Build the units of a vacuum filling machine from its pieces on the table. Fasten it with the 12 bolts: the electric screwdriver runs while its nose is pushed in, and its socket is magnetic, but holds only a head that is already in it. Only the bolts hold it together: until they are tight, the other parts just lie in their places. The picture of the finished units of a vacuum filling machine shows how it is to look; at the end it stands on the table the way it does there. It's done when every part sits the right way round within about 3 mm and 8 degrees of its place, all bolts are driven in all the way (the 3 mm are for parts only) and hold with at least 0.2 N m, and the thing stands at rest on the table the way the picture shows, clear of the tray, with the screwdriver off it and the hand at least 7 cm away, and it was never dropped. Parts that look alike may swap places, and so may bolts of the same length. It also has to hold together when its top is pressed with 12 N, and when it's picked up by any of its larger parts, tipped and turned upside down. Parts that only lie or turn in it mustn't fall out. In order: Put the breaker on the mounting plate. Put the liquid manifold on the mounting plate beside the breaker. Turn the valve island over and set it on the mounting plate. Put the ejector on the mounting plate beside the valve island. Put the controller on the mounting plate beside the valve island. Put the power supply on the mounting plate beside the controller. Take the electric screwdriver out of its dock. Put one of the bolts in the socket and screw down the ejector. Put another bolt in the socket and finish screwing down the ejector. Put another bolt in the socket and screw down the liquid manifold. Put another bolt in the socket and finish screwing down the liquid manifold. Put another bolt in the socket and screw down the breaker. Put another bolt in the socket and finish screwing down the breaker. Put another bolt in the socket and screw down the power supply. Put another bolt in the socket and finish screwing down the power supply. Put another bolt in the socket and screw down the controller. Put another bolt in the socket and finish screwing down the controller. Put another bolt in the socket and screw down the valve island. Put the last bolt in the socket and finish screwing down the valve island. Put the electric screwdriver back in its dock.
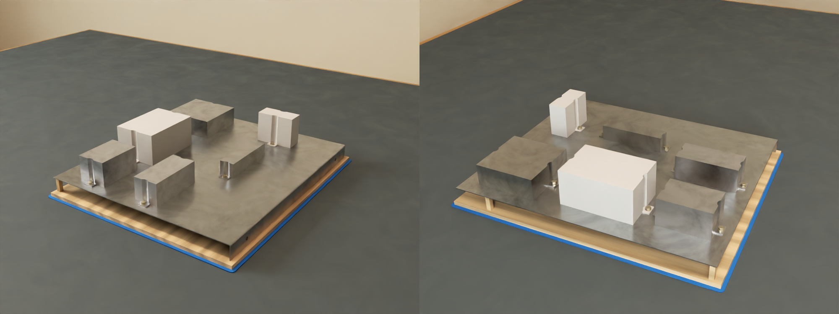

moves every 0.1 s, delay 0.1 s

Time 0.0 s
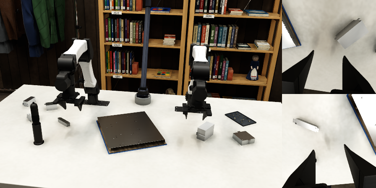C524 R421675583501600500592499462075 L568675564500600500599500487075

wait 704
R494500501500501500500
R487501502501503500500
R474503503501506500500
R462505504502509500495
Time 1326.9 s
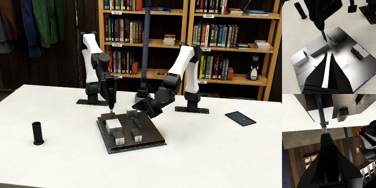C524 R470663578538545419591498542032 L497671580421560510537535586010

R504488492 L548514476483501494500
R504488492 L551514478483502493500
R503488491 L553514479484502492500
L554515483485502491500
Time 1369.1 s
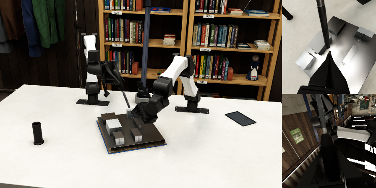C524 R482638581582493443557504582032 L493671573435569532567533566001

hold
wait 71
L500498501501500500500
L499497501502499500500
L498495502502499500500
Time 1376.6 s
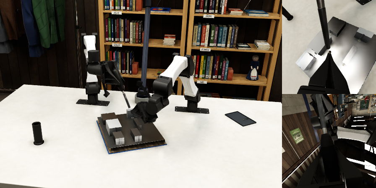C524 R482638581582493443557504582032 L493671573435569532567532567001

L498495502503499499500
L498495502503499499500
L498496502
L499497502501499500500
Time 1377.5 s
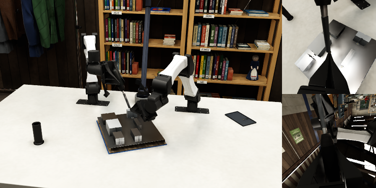C524 R482638581582493443557504582032 L492669574435569533566529569001

R500493499496500499500 L497496501502500502500
R500494499 L497495501
R500494499497500500500 L496494501
R501494500 L496493501
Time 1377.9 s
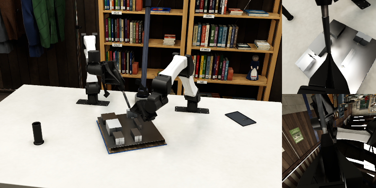C524 R482638581582492443557505582032 L491669573435569533566529569001

R500495500498500499500 L496493501502500503500
R500497500499500499500 L496493501503499503500
L496494501507497500500
R501498500 L497494502512494497500
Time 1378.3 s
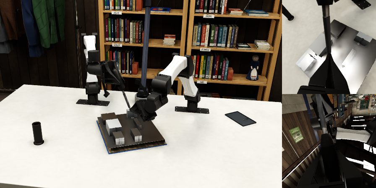C524 R482638581582492443557505582032 L491668573436569533566528570001

L498493503514492495500
R501498500500500500500 L498493504514492495500
R500498500 L498492504513492497500
R500499500 L498492505511493498500
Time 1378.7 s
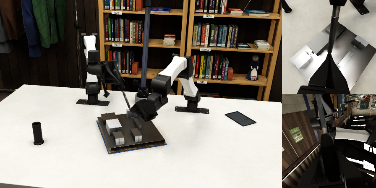C524 R482638581582493443557505582032 L491668573439570537561511579001

R500500500502503498500 L498492504507494501500
R500500500503508497500 L497491502503494505500
R500499499505511496500 L497491502501493507500
R499499499505511495500 L496491502500493507500
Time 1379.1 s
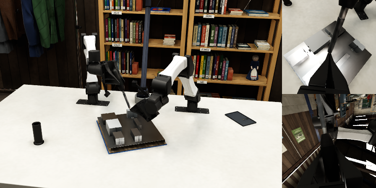C524 R482638581578492438562501578032 L492668574437569536554506584001

R499500499505511495500 L496491503499493507500
R499500499505511495500 L496491504499494507500
R500499499505511496500 L496492504499494507500
R500499499505511496500 L496492504499495507500
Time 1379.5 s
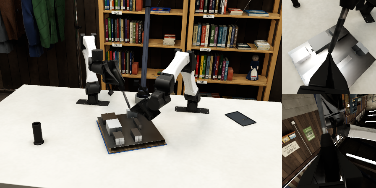C524 R481638581568493427573492568032 L491668574432568527546511588001

R500499500505511495500 L496492504498495507500
R500499499504511495500 L496492504498495507500
R500498499504511495500 L496491504498495507500
R500497499504511495500 L496491504498495507500
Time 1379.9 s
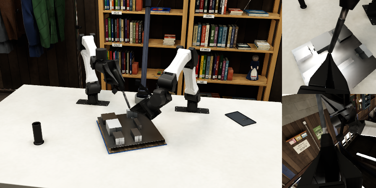C524 R481638580556495417581485556032 L491669574428567518538517591001

R500497500504511495500 L496490504498495507500
R500498500504510495500 L496490504498496507500
R500499499504510495500 L496490503498496507500
R500498499504510495500 L497491503498496507500
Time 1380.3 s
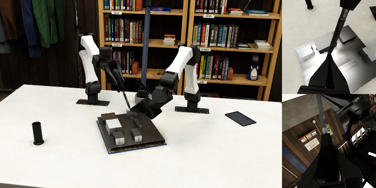C524 R481638580543498410588477542032 L491668574425565509529521593001

R500492499501508494500 L499496502498497505500
R500485499497504494500 L502501500499498501500
R500485499 L502504498
R501485499495500496500 L502505499500499499500
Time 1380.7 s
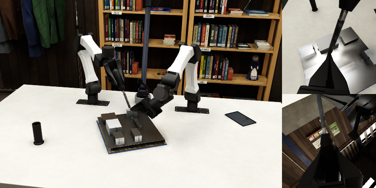C524 R480638580535499406590473534032 L492668573423563503524524594001

L501504499
hold
hold
hold
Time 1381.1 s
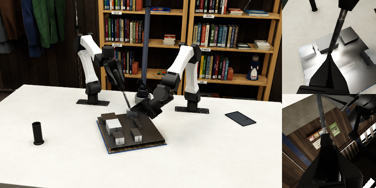C524 R480639580535500406590473534032 L492669573423563503524524594000

hold
hold
hold
hold
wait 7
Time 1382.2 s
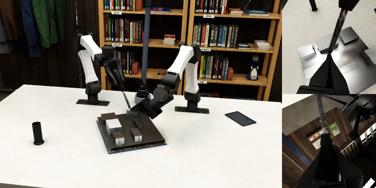C524 R480639580535500406590473534032 L492669573423563503524524594000

hold
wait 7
L501502499
hold
hold
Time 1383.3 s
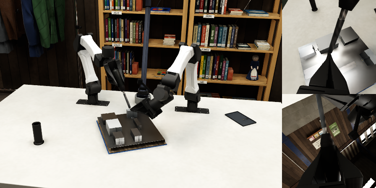C524 R480639580535500406590473534032 L492669573423563503524524594000

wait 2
L501502499500500499514
L501501500500500500510
L500499500
L499499501
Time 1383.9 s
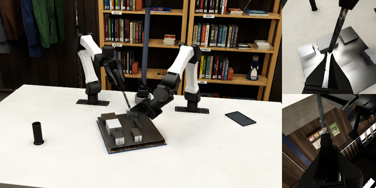C524 R480639580535500406590473534032 L492669574423563504524524594010

hold
R500482499 L500500499
R499481499495500497500 L501501499
R500483492497499501500 L504501498
R501487481500499507500 L507501497
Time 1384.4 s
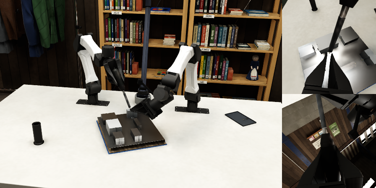C524 R480638579536501407590474534032 L492669573423563503524524594010

R502492471503498511500 L512498497
R501498465506498513500 L515495498
R500503463507497513500 L513494499
R498507461508496513500 L509495499
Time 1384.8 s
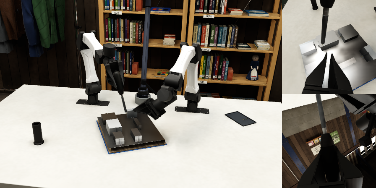C524 R480641568536519409593488534032 L497668572423563503524524594010

R496510460508495512500 L505496499
R494512461508495511500
R495514468506496508500 L501499500
R497516478503497505500
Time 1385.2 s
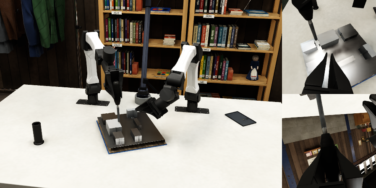C524 R478650556537539416592498539032 L498668572423563503524524594010

R499517487
R502515493497499500500
R503510495
R503505496
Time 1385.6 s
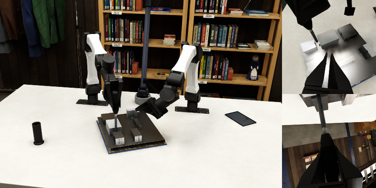C524 R477659554536544418592499540032 L498668572423564503524524594010

R504500496
R503496495
R503492494
hold
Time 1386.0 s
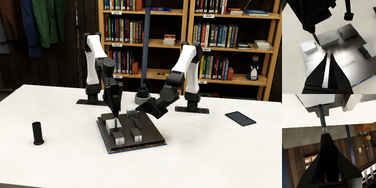C524 R477663555537544418592499540032 L498668572423564503524524594010

hold
hold
hold
hold
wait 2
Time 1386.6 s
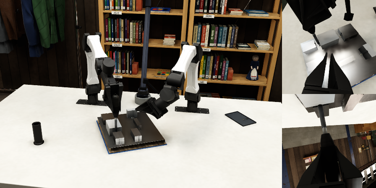C524 R477663555537544418591499540032 L498668572423563503524524594010

hold
hold
hold
hold
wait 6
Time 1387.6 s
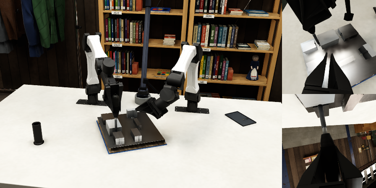C524 R477663555537544418591499540032 L498668572423563503524524594010

hold
hold
hold
hold
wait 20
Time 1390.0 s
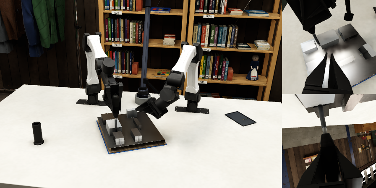C524 R477663555537544418591499540032 L498668572423563503524524594010

hold
hold
hold
hold
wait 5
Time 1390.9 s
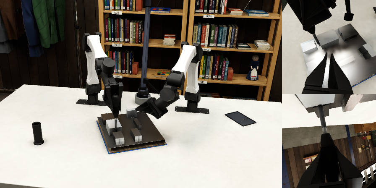C524 R477663555537544418591499540032 L498668572423563503524524594010

hold
hold
hold
hold
hold
L500499501
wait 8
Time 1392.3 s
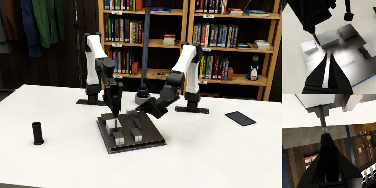C524 R477663555537544418591499540032 L498668572423563503524524594010

hold
hold
hold
hold
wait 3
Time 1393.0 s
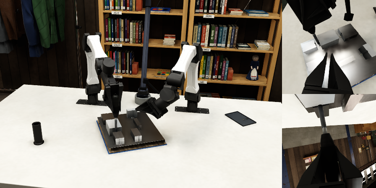C524 R477663555537544418591499540032 L498668572423563503524524594010

hold
hold
hold
hold
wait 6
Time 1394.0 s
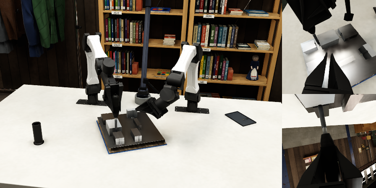C524 R477663555537544418591499540032 L498668572423563503524524594010

hold
hold
hold
hold
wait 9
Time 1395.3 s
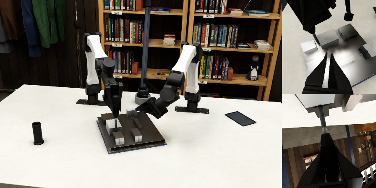C524 R477663555537544418591499540032 L498668572423563503524524594010

hold
hold
hold
hold
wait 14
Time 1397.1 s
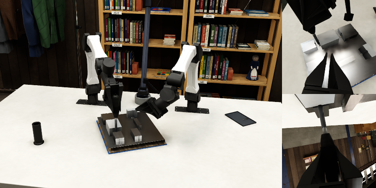C524 R477663555537544418591499540032 L498668572423563503524524594010

hold
hold
hold
hold
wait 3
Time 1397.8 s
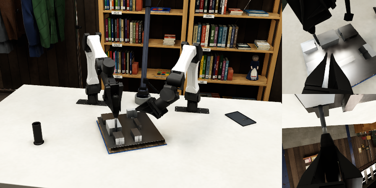C524 R477663555537544418591499540032 L498668572423563503524524594010

hold
hold
hold
hold
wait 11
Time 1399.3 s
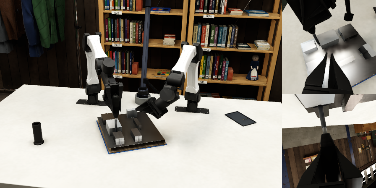C524 R477663555537544418591499540032 L498668572423563503524524594010

hold
hold
hold
hold
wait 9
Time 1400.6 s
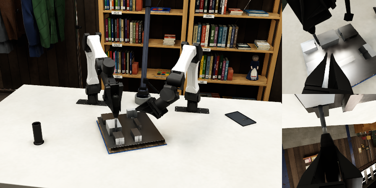C524 R477663555537544418591499540032 L498668572423563503524524594010

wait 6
R502490495 L503501499498501500500
R501492498 L508503497496501499500
R501493499 L517506493492502497500
R501492498494500498500 L527510488487503495504
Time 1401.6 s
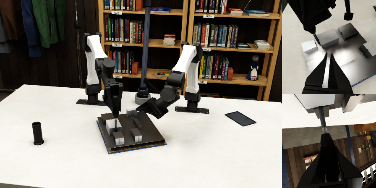C524 R477663556537544418591499540032 L500668571423564502525527593010

R502493498 L535513486483505494500
R502494497 L539514486482506493500
R502494496 L542514487482506491500
R502494496 L544514488482506490500
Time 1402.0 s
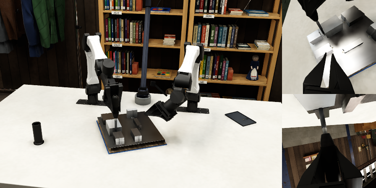C524 R477664556537542417592499540032 L513673566429570492533543584014

R502494496497500499500 L545515490482507490500
R502495497 L545515491484508489500
R502495497 L546515493485509488500
R501497497 L549514495485510488500
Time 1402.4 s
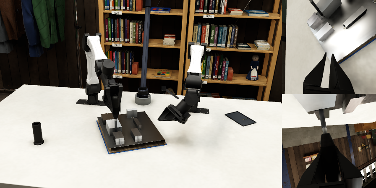C524 R477665556537542417592500540032 L530679562438576482547555569014

R501498497498500499500 L550513497486510488500
R501499498500500500500 L552514498487510487504
R500500499501500500500 L553514500488511486500
R499502501503500501500 L553513503488512486500
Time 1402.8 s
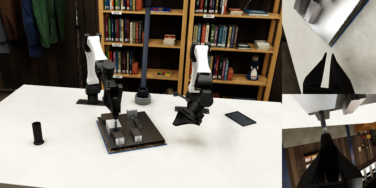C524 R477666556536543417592499540032 L549684561448582475564556552018

R500503502 L553512506489512486500
R500503502 L553512508491512485500
L553511509492513485500
L554510511493514485500
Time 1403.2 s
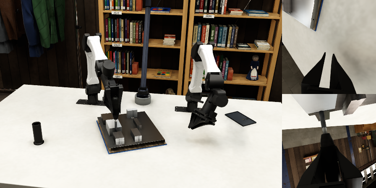C524 R477666556536544418592499540032 L568688563460587471581548533018

L554509514494515485500
L553509517496515485500
L552508520497515486500
L551507522498515486500
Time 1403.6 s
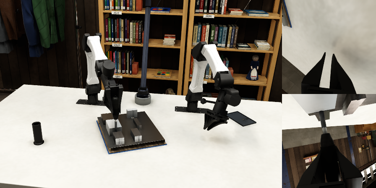C524 R477666556536544418592499540032 L588692569472592471594533514018

L551506524499516486500
L551504526500517486500
L550503528501517487500
L548503530502517488500
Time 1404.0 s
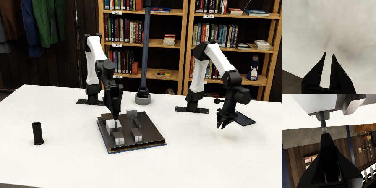C524 R477666556536544418592499540032 L607694578484595475599515493018

L545502532503518489500
L542501533504519490500
L539500533505519491500
L537499534506518491500
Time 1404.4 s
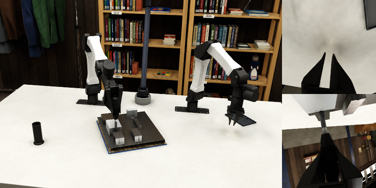C524 R477666556536544418592499540032 L624694590493598482596502470018

L536499535506519492500
L534498537507519493500
L532498537507520495500
L529497537508520496500
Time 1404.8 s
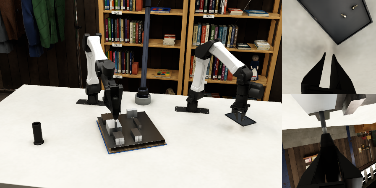C524 R477666556536544418592499540032 L637694603499600491585496448018

L525499537508519497500
L520502535508518498500
L514507527506514499500
L507512515503508500500
